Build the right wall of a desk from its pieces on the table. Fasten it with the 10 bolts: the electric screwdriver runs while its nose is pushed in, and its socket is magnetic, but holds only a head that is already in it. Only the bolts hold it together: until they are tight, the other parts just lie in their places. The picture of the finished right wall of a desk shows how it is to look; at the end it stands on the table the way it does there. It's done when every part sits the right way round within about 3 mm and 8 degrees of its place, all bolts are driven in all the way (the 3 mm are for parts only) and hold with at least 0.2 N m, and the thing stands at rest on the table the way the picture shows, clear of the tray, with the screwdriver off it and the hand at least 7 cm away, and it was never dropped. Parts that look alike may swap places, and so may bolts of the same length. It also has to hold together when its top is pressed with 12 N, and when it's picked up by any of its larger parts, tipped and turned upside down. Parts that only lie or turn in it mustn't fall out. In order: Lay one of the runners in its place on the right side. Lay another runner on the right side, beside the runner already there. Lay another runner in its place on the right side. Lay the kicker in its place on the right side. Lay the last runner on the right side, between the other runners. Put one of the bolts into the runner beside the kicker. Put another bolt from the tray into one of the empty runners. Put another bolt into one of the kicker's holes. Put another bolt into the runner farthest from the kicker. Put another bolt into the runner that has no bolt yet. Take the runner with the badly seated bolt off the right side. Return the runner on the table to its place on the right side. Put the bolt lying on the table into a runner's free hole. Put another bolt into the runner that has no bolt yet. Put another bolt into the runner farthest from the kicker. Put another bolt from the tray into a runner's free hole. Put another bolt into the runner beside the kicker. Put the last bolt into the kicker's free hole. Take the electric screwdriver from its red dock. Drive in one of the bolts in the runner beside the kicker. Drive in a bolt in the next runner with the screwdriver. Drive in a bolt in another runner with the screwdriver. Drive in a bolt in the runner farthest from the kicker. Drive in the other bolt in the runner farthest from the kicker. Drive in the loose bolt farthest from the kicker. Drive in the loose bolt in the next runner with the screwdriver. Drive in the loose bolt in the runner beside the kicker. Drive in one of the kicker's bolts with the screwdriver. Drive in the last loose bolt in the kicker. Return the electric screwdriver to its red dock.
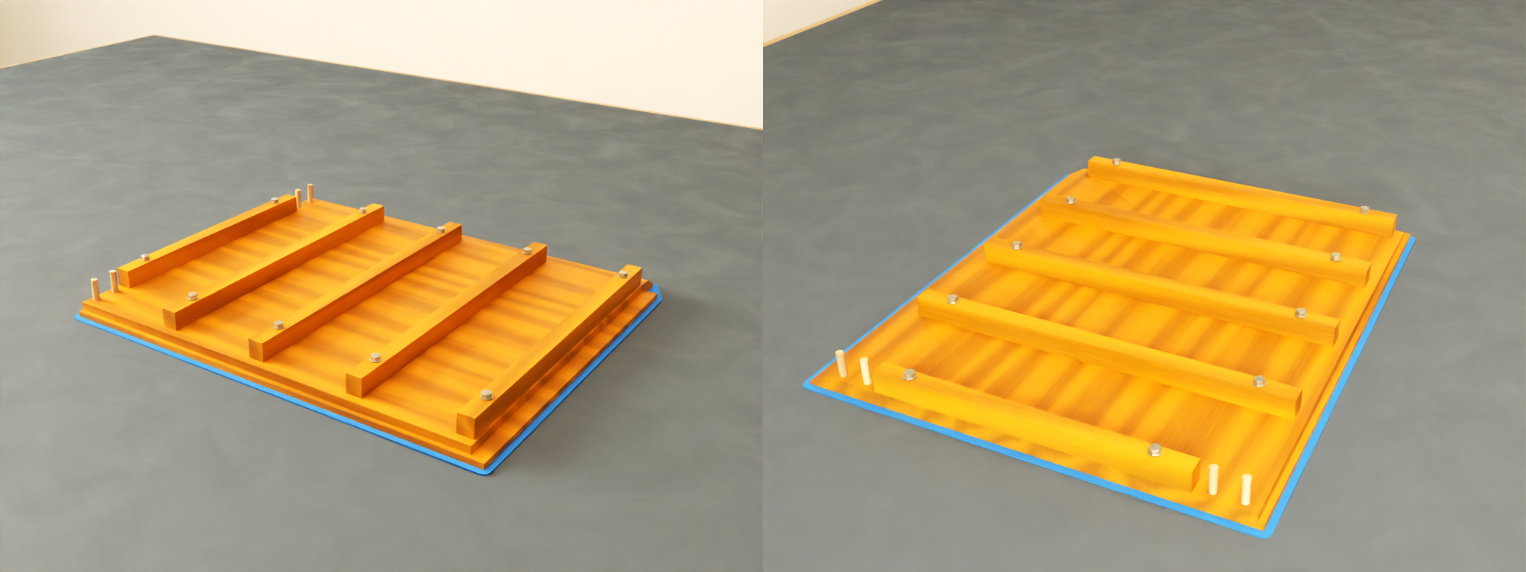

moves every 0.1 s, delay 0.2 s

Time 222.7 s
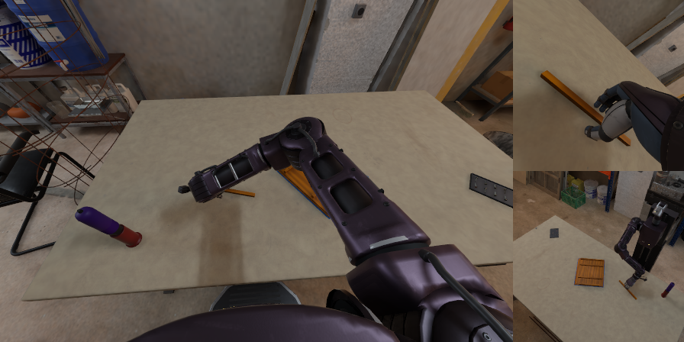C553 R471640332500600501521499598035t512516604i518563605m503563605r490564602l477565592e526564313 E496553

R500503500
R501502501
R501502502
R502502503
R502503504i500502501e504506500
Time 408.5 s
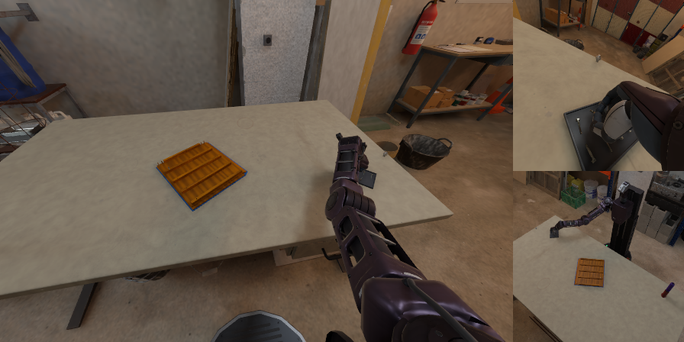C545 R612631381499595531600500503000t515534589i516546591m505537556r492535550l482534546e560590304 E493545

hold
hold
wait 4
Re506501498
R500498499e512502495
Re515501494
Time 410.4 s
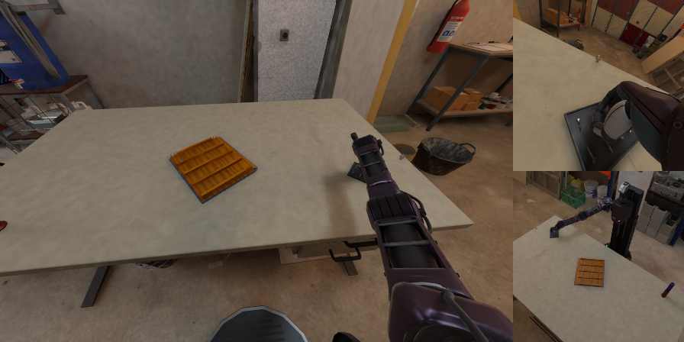C546 R615630379501595531600499500000t515534589i516546591m505537556r492535550l482534546e577586297 E495545

Re509489499
Re508488499
Re507487500
Re506488500
Re505488501
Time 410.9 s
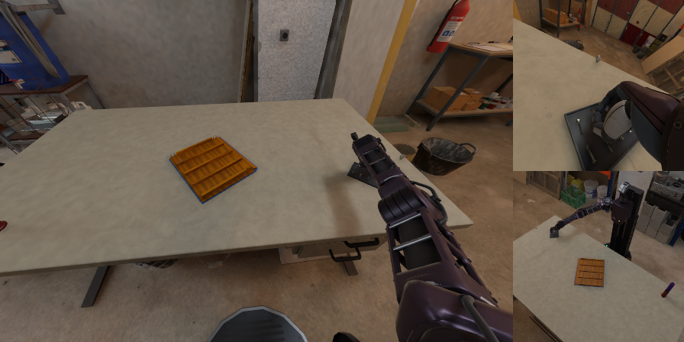C546 R615630379500595531600500500000t515534589i516546591m505537556r492535550l482534546e582580297 E495545

Re504487501
Re503487502
Re502488502
Re501487502
R499498498e501488502
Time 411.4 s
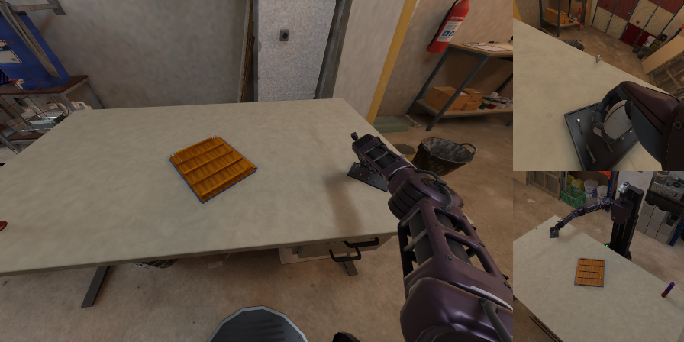C546 R615630379500595531600500500000t515534589i516546591m505537556r492535550l482534546e584573298 E495545

R500494498
R499490498
R496485498500499500500
R492481499499497500500
R488481498496493500500
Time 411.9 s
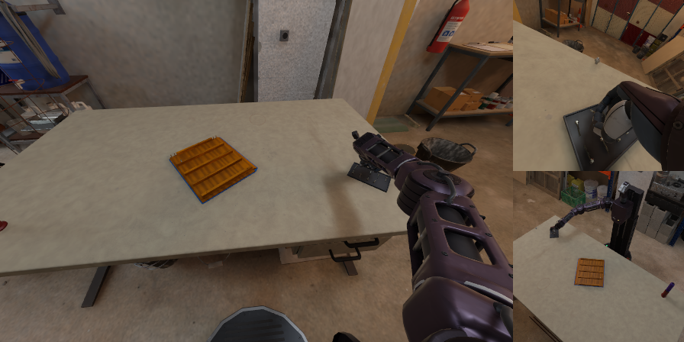C546 R614625378500595531600500501000t515534589i516546591m505537556r492535550l482534546e586568298 E495545

R482484497495490500500
R476487496493487500500
R472490495492485499500
R469493496492484498500
R468494496492483498500e500492501
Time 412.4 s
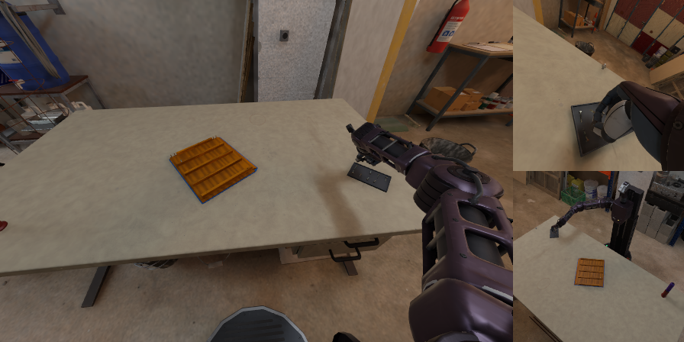C546 R604619377496598521598500520000t515534589i516545591m505537556r492535550l482534546e590564296 E495545

R468495497491483498500
R468494497492483497500e496489504
R468493496492483496500e496485505
R467492496492483496500e494482506
R468493497493484496500e491483507
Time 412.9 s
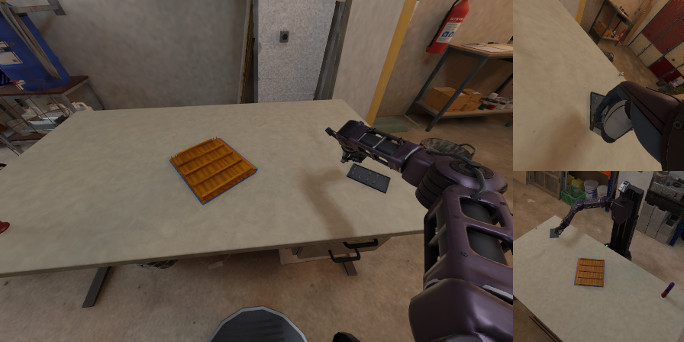C545 R587617375497600504587500550000t515534589i516545591m505537556r492535550l482534546e589559297 E495545

R467493497493484496500e488481508
R466494496493483495500e487484509
R466495496494483494500
R466495497494483494500e484487509
R466496497494483494500
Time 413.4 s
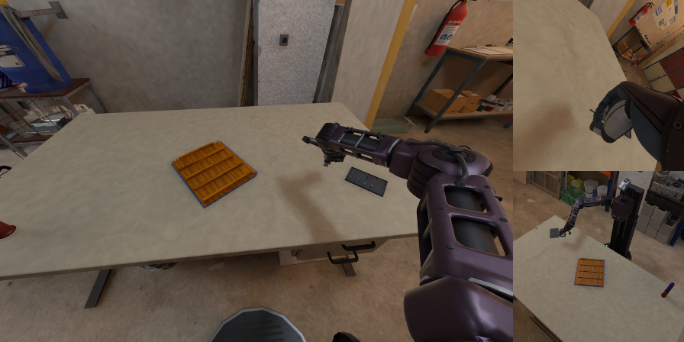C545 R570621374507599492567501574000t515534589i516545591m505537556r492535550l482534546e583558302 E495545

R465495497495484493500e482490508
R466498496496484493500
R466497497496483493500
R466499497496483492500e480497507
R466497497497483492500
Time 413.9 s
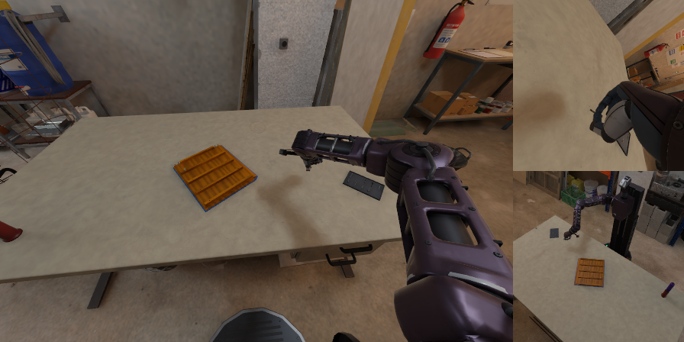C545 R552625372523596487541502591000t515534589i516545591m505537556r492535550l482534546e574559307 E495545

R466497496498483492500e479495506
R466498496498483492500
R464498497499483492500
R463500496499483492500e475498505
R463498496500483491500
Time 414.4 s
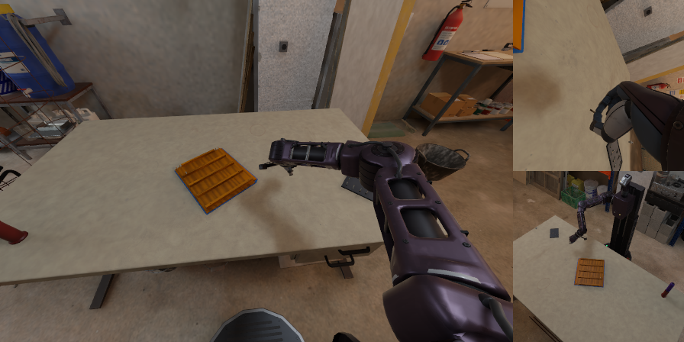C545 R535629371541591493511503599000t515534589i516545591m505537556r492535550l482534546e563562311 E495545

R464498495501483491500
R465500495501483492500e476498502
R465499495501483492500
R465500494502484492500
R464502494502483492500
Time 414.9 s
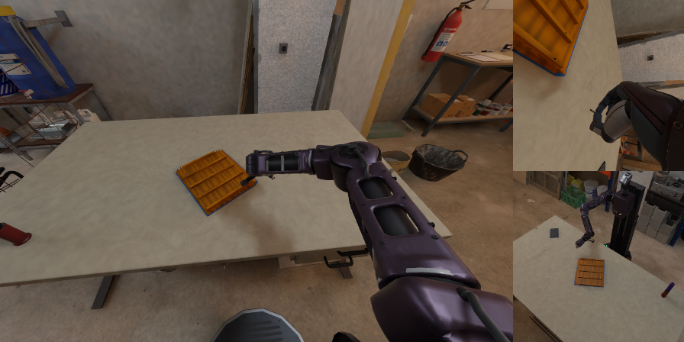C545 R516633370555583509479503598000t515534589i516545590m505537556r492535550l482534546e550565313 E495545

R463500495503483492500
R465500495503483492500
R466501495504483492500
R466502495505483493500
R465502495505483493500
